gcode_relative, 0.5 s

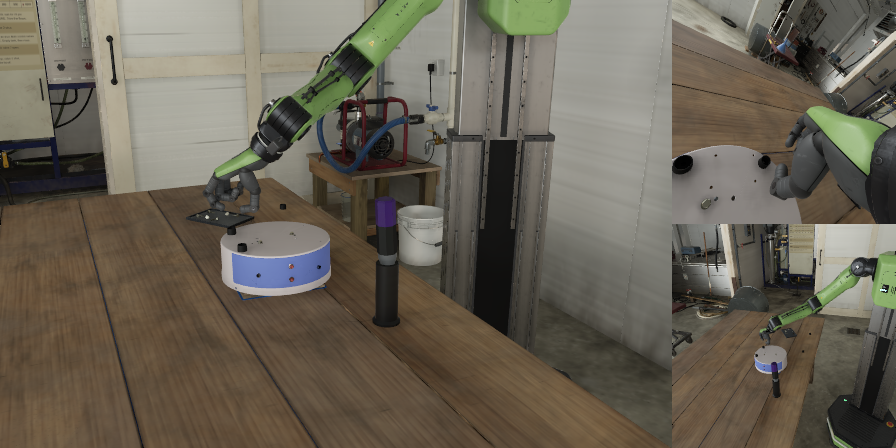R 397 -623 131, -3 -7 -100, -19 -98 7, 17, tips 17 24 106, 17 69 108, 7 44 74, -10 40 66. Base. Camera 1635 -383 508, -95 -3 -31, -3 100 -1

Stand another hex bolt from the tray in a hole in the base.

G91 G1 X15.9 Y-6.5 Z50.3 A-2.2 B1.5 C2.8 S0.0
M100 (thumb) 0.9 15.9 -5.3
M100 (index) 2.3 -15.9 -6.1
M100 (middle) 0.0 0.0 -3.1
M100 (ring) 0.0 0.0 -3.1
